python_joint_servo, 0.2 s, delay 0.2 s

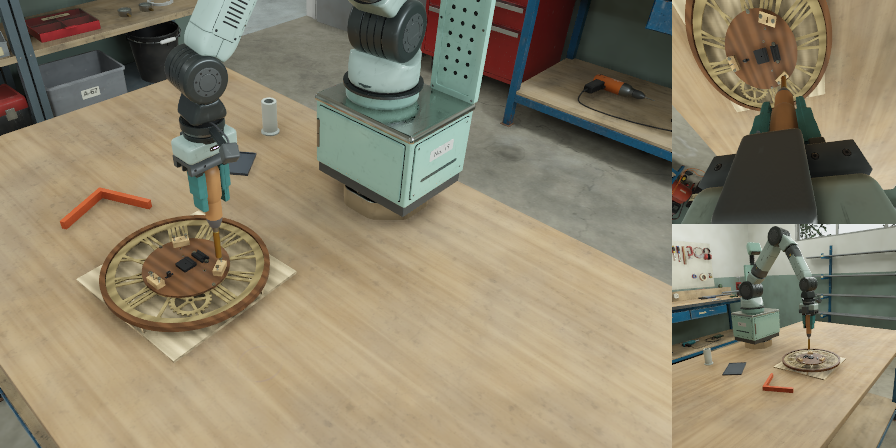R joints -8 33 -10 115 10 33 79, 432 -32 191, 0 0 -100, -100 -2 0, 34. Camera 889 698 791, -57 -54 -62, -70 71 2
arm.servo_j([-0.139, 0.572, -0.177, 2.014, 0.173, 0.568, 1.386])
arm.gripper.move(0.034)

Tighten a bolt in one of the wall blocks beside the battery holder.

arm.servo_j([-0.137, 0.581, -0.172, 2.034, 0.179, 0.540, 1.381])
arm.gripper.move(0.000)
